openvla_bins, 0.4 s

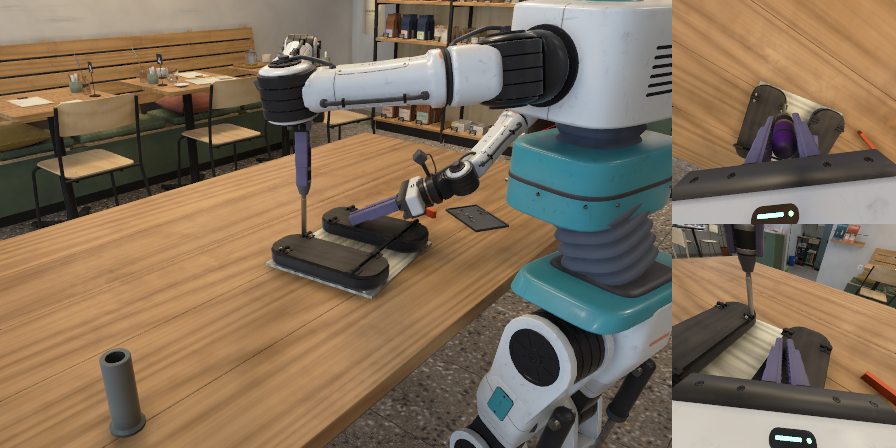R 47 -15 1296, -88 33 33, 19 -39 90, 7. L -71 -100 1188, -1 92 40, 4 -40 91, 32. Base. Camera 565, 0 -92 -40

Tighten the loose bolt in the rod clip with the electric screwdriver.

128 128 128 128 128 128 17 128 128 128 128 128 128 0 128 128 128
